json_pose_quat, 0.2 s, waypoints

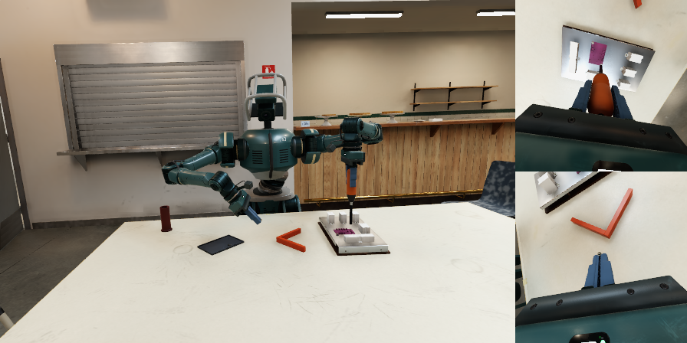R 480 -93 83, 0 65 -76, 97 -19 -17, 2. L 506 257 218, 0 0 -100, -100 5 0, 34. Base. Camera 1565 -147 467, -98 6 -18, 6 100 -4
{"right": {"position": [0.480, -0.093, 0.083], "rotation": [0.275, -0.744, -0.573, -0.209], "gripper": 0.002}, "left": {"position": [0.506, 0.257, 0.218], "rotation": [0.002, 0.688, -0.725, 0.000], "gripper": 0.034}, "base": [0.000, 0.000, 0.000]}

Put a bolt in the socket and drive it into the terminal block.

{"right": {"position": [0.470, -0.033, 0.088], "rotation": [0.347, -0.683, -0.574, -0.290], "gripper": 0.000}, "left": {"position": [0.502, 0.246, 0.251], "rotation": [0.001, 0.688, -0.726, 0.001], "gripper": 0.000}}
